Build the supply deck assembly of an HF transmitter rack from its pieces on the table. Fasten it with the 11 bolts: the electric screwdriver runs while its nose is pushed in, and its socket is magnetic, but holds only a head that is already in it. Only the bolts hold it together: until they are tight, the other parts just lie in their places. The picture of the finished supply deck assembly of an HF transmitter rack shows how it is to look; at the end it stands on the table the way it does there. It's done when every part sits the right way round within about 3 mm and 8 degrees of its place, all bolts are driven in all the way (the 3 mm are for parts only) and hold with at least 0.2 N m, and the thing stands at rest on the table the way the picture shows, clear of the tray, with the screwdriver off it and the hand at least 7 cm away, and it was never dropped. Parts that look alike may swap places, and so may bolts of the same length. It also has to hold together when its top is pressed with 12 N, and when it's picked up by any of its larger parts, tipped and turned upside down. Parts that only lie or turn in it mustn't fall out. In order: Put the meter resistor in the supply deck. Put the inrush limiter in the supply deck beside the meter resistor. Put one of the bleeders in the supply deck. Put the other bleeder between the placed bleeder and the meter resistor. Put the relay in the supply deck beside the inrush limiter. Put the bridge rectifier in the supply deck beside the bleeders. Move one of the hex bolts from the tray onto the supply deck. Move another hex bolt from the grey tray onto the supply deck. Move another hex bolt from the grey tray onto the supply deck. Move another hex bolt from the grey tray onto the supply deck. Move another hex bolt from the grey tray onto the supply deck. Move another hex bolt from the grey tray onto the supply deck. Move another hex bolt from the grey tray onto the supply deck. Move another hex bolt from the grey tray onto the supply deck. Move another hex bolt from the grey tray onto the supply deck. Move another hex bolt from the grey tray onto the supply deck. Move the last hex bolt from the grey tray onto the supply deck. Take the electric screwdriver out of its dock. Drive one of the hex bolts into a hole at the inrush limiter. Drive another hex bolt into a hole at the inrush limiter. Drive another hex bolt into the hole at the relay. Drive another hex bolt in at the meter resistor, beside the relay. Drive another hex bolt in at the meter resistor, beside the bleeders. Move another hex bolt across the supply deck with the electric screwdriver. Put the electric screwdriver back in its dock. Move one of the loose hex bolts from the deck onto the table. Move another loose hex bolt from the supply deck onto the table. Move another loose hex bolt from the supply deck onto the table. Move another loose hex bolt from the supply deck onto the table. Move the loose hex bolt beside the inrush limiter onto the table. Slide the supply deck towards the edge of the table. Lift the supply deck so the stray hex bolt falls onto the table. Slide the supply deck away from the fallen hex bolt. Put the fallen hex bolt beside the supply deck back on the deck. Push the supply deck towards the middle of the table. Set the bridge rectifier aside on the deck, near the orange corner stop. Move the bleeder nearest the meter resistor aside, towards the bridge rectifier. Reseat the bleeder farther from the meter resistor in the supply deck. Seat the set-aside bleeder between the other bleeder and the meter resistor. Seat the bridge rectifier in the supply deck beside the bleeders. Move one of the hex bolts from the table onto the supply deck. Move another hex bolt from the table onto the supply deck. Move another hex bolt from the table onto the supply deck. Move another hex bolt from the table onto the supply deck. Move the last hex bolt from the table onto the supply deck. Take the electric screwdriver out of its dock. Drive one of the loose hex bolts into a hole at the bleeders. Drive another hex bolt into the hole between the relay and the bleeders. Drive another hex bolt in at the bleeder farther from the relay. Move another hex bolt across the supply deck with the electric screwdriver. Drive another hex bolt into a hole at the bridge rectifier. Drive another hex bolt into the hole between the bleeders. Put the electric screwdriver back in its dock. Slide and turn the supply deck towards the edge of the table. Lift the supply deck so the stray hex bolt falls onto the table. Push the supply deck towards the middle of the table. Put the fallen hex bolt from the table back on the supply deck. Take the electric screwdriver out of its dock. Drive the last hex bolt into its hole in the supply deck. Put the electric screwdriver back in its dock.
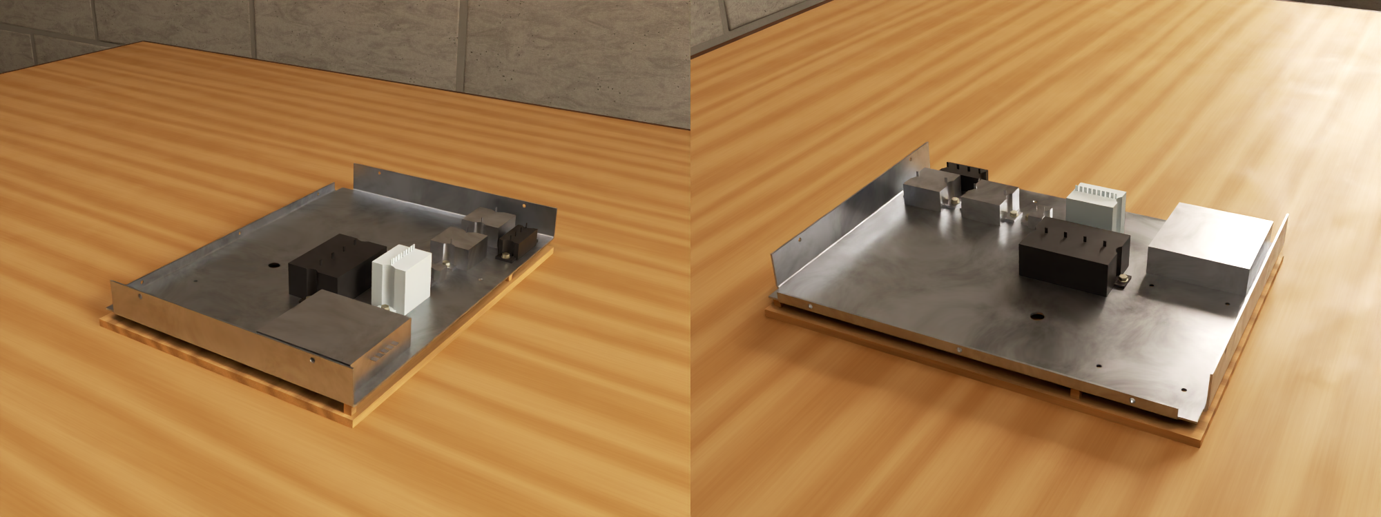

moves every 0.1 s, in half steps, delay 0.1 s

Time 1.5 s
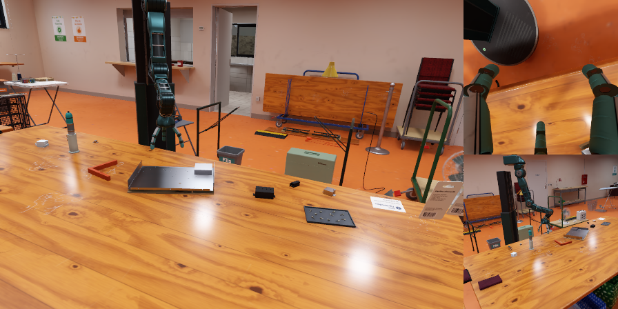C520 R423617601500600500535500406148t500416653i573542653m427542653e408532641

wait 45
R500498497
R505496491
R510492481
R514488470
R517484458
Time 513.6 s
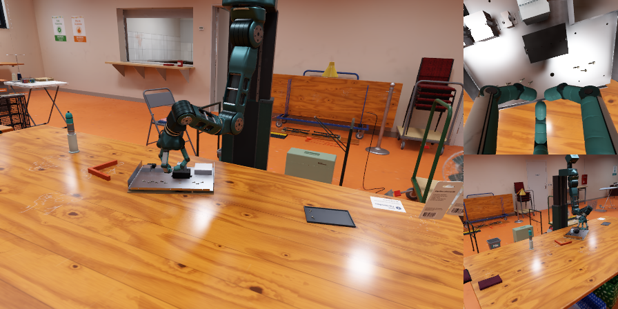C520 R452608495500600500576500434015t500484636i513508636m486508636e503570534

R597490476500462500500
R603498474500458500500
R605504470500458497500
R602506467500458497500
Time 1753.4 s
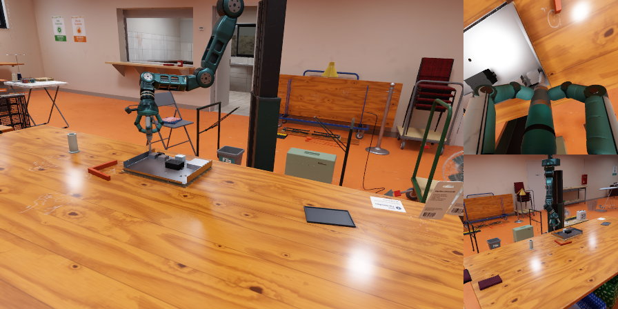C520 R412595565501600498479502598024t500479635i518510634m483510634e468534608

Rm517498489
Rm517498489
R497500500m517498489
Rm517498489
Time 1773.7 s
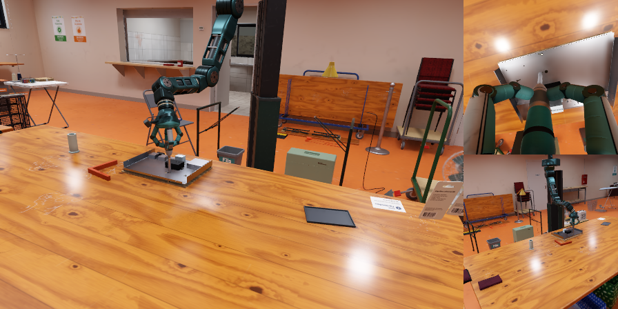C520 R443596520501600501463500593024t500479635i516509634m482511634e474530589

Ri491501497m520487479
Ri491501497m520487479
Ri491501497m520487479
Ri491501497m520487479
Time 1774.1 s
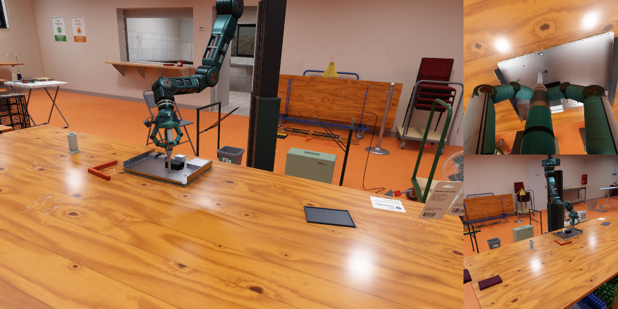C520 R443596520501600501463500593024t500479635i516509634m482511634e474530589

Ri491501497m520487479
R500496500i491501497m520487479
Ri491501497m520486479
R500496500i491501497m520486479
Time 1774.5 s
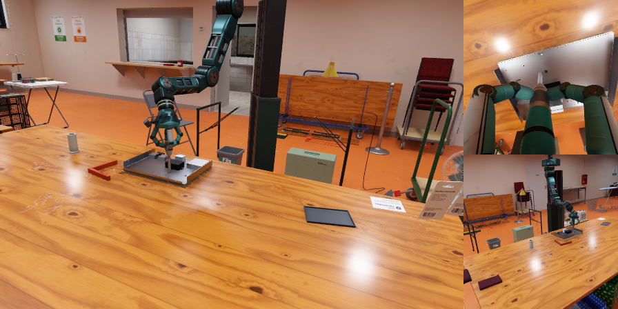C520 R443596520501600501463500593024t500479635i516509634m482511634e474530589

Ri491501497m519486479
Ri491501497m519486479
Ri491501497m520486479
Ri491501497m520486478
Ri491501497m519486479
Ri491501497m519486479
Ri492501497m519486479
Ri492501497m520486478
Ri492501497m520486478
Ri492501498m519486479
Ri492501498m519486479
R498498501i492502498m519486479
R495500504499500498500i491502497m520486478
R491502505496500495500i491502497m520486478
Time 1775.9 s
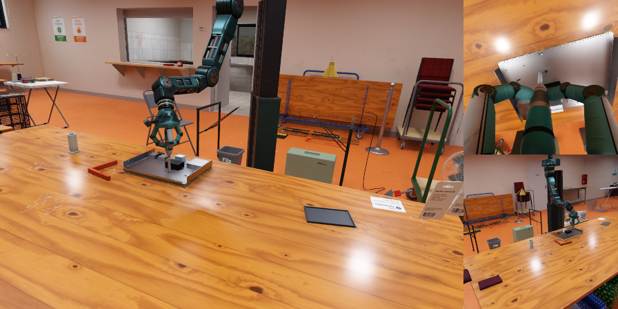C520 R443596520501600501463500593024t500479635i516509634m482511634e474530589

R491502505496500493500i491502497m519486478
R488500505496500493500i491502498m519486479
R487498506496500493500i491502498m519486479
R485498507496500493500i491502497m519486478
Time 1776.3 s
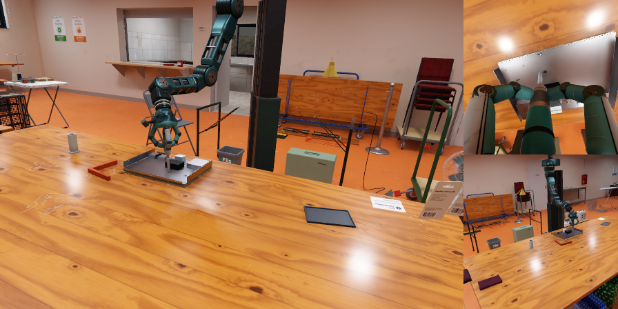C520 R441596521506600498463504593024t500479635i516509634m482511634e472530589

R487498506497500490500i491502497m519485478
R488498505497500490500i491502497m519485478
R487498506495500491500i491502498m519486479
R488500507495500491500i491502498m519485479
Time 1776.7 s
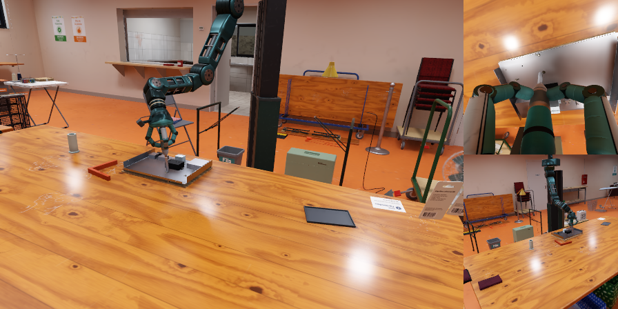C520 R438596522512599496463508593024t500479635i516509634m482511634e468528589

R488500507497500490500i491502497m519485478
R489500506497500490500i491502497m519485478
R491500505495500491500i491502497m519485478
R491500502496500493500i491502497m519485478
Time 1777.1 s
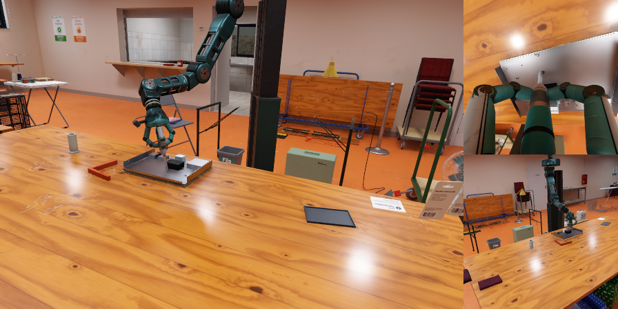C520 R436596524519598493464514592024t500479635i516509634m482511634e464526589

R490500503498500494500i491502497m519485478
R491502505498500494500i491502497m519485478
Ri491502497m519485478
R498498504i491502497m519485478
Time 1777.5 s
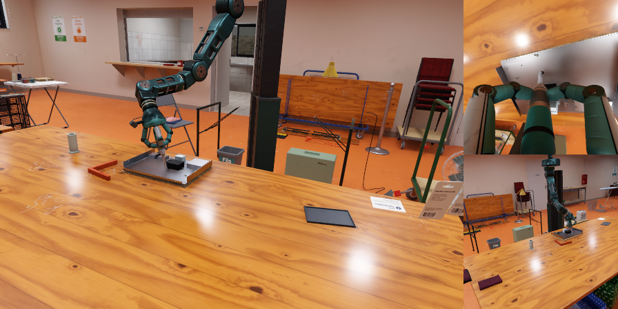C520 R434597524524597491465518592024t500479635i516509634m482511634e461525588

Ri491502497m519485478
R500496503i491502497m519485478
R498496501i491502497m519485478
R496498501i491502497m519485478
